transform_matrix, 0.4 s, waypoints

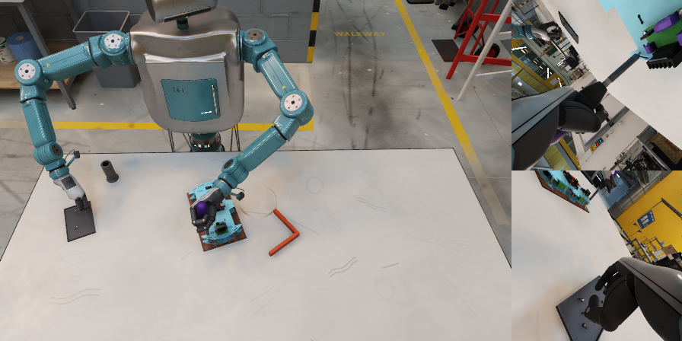R 470 -395 41, 13 -6 -99, 73 69 6, 4, tips 18 33 107, 18 61 108, 7 44 74. L 661 72 174, 99 1 -16, 1 99 15, 0, tips 37 -65 102, 20 -35 71, 5 -34 71. Base. Camera 1229 234 1148, -64 0 -77, 1 100 -1
right matrix: -0.676 0.726 0.129 0.470 0.726 0.686 -0.056 -0.395 -0.129 0.056 -0.990 0.041; gripper: 0.004; thumb: 0.018 0.033 0.107; index: 0.018 0.061 0.108; middle: 0.007 0.044 0.074
left matrix: -0.164 0.010 0.986 0.661 0.149 0.989 0.015 0.072 -0.975 0.150 -0.164 0.174; gripper: 0.000; thumb: 0.037 -0.065 0.102; index: 0.020 -0.035 0.071; middle: 0.005 -0.034 0.071
base: 0.000 0.000 0.000

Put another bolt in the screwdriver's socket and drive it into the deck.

right matrix: -0.676 0.726 0.129 0.470 0.726 0.686 -0.055 -0.395 -0.129 0.057 -0.990 0.041
left matrix: -0.166 0.010 0.986 0.660 0.150 0.989 0.015 0.071 -0.975 0.150 -0.166 0.173; thumb: 0.033 -0.072 0.098; index: 0.022 -0.046 0.054; middle: 0.006 -0.043 0.056
